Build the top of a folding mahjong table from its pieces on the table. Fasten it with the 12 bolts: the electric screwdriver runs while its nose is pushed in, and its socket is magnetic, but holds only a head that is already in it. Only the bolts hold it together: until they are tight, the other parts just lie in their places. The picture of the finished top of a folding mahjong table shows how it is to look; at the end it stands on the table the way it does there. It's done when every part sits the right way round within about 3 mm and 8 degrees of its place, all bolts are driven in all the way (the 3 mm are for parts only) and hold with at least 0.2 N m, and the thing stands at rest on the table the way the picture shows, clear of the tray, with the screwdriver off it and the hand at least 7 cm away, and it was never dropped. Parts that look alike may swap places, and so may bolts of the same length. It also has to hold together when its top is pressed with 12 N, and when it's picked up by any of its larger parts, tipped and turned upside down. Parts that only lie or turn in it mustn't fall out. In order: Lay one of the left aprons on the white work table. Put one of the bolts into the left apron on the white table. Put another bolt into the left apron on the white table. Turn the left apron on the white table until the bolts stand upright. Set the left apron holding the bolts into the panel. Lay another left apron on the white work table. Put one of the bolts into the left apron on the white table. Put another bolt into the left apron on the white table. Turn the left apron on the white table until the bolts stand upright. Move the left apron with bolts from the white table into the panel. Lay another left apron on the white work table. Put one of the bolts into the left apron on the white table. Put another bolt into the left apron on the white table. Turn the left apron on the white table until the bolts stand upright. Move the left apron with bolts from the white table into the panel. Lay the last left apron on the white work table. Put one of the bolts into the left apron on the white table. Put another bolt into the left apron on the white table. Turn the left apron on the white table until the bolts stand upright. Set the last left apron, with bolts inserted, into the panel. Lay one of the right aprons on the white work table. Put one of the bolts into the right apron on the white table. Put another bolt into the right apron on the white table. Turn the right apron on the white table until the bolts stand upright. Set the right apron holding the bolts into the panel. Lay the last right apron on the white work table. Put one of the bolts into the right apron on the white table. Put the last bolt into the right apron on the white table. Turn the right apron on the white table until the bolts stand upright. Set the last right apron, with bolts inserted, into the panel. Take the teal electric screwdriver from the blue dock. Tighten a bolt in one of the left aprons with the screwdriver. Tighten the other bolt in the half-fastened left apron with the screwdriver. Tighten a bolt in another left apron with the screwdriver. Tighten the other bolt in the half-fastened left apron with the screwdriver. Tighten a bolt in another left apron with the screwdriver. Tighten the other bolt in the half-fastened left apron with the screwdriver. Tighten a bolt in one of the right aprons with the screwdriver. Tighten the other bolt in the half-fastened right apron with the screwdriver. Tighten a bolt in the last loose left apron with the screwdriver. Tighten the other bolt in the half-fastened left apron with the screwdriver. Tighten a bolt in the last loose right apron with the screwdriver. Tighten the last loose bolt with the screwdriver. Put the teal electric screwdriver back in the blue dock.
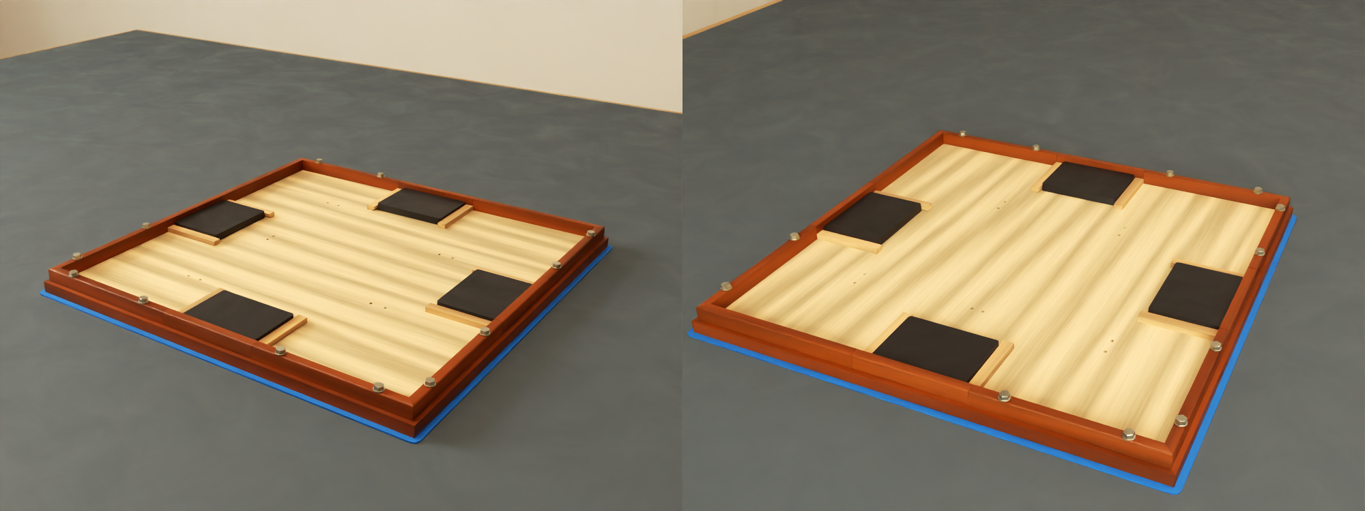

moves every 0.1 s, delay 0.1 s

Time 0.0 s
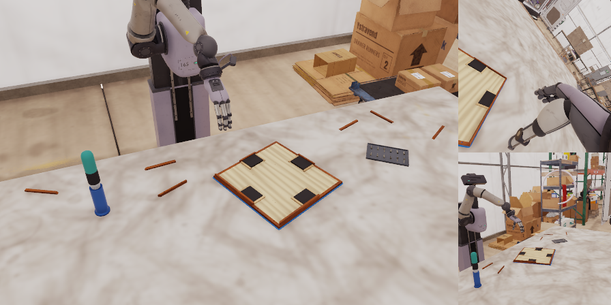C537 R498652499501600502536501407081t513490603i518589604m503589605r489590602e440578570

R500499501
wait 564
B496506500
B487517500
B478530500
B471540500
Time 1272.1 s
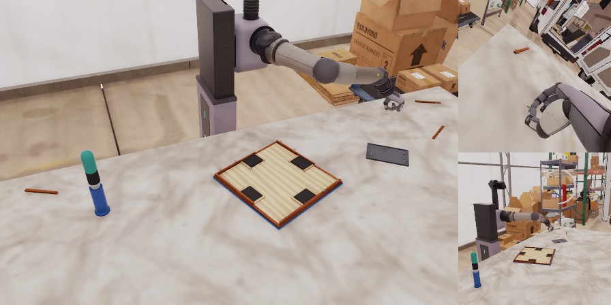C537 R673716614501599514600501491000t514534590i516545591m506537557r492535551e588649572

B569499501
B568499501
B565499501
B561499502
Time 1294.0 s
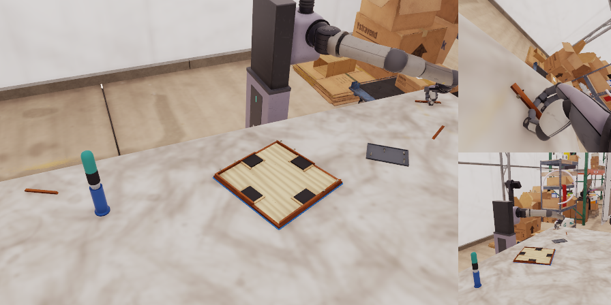C537 R722724643500600501507499600000t515530589i515550590m505537555r492534550e655655605

R499502500t500501500i500499500m500501499r500501499
Rt500503499i500497499r500502500
Rt501504499i501496499r500501499
Ri501495499
Rm500500499r500501499
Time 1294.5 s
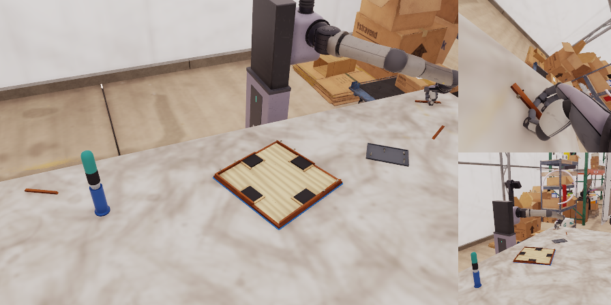C537 R722724643500600501507499600000t515531589i515550590m505538554r492536548e655655605

hold
Rt500505498
hold
hold
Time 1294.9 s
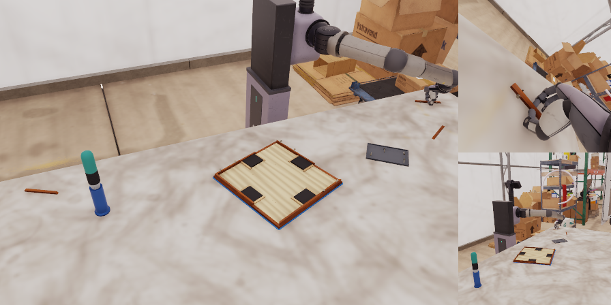C537 R722724643500600501507499600000t515531589i516549590m505538553r492536547e655655605

hold
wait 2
R499501500
R499500500
R499497500500500500500
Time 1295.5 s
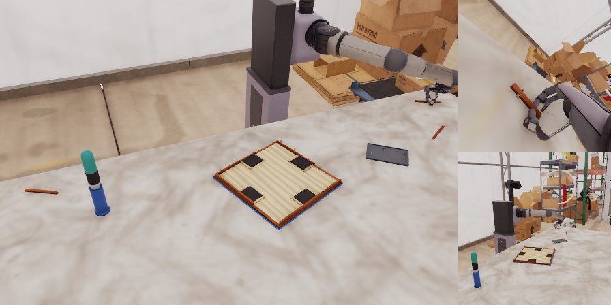C537 R722724643499600501507499600000t515531589i516549590m505538553r492536547e655655605

R499494500i501495498
R499490501500499500500
R497489502500496500500i501494497
R495490504500492500500
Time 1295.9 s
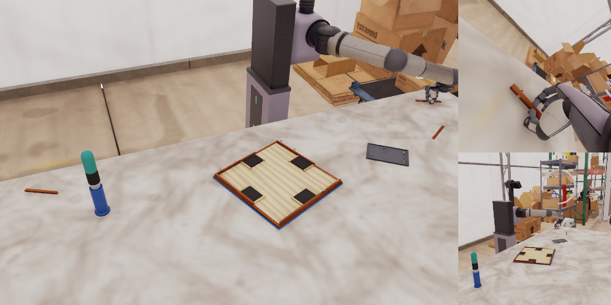C537 R722722643499600501507499600000t515531589i516549591m505538553r492536547e655654604

R493494505500486500500
R491497507500481500500
R489499507500479500500
R489499508500478500500t501505498
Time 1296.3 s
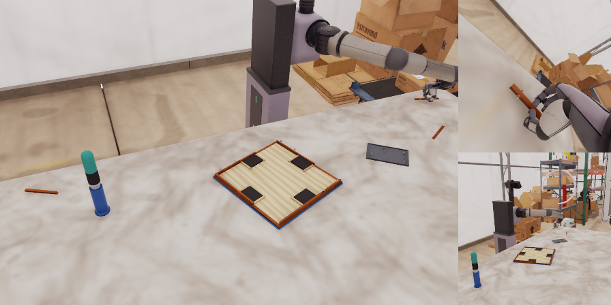C537 R720721645499600501490499599000t515531589i516549591m505538553r492536547e656654606

R489499508500478500500
R489499508500477500500
R489499508500477500500
R489499507500478501500
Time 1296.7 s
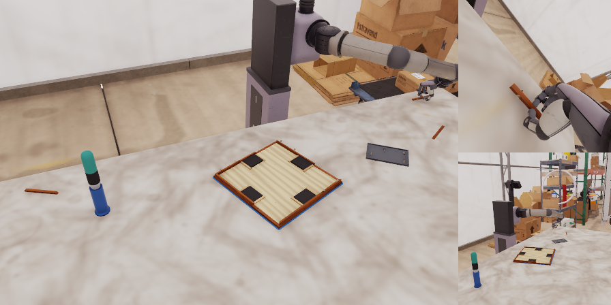C537 R716720648500600501460499592000t515531589i516549591m505538553r492536547e659654610

R489499507500478501500
R488500507499478500500
R489500507499478500500
R489499508500478500500
